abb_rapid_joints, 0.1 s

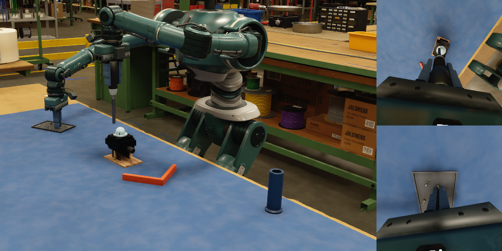R joints 59 57 -74 82 -105 78 -105, 485 -379 777, 0 0 -100, 78 63 0, 3. L joints 96 19 -81 87 -85 101 -11, 470 44 1032, 0 0 -100, -99 -17 1, 34. Torso joints 368. Base. Camera 1268 1432 1377, -60 -74 -30, -78 62 2
T_ROB_R: MoveAbsJ [59.5,57.2,-74.3,81.9,-104.8,77.6,-104.9], vmax, fine, tool0;
T_ROB_R: g_MoveTo 3.3;
T_ROB_L: MoveAbsJ [96.2,19.0,-80.6,87.1,-84.6,101.4,-11.0], vmax, fine, tool0;
T_ROB_L: g_MoveTo 34.0;
Set_torso [367.6];
Set_base [0.0,0.0,0.0];

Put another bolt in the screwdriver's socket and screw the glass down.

T_ROB_R: MoveAbsJ [59.4,57.3,-74.3,82.0,-104.8,77.5,-104.9], vmax, fine, tool0;
T_ROB_R: g_MoveTo 6.6;
T_ROB_L: MoveAbsJ [96.2,19.0,-80.5,87.1,-84.6,101.5,-11.0], vmax, fine, tool0;
T_ROB_L: g_MoveTo 0.2;
Set_base [0.0,0.2,0.0];
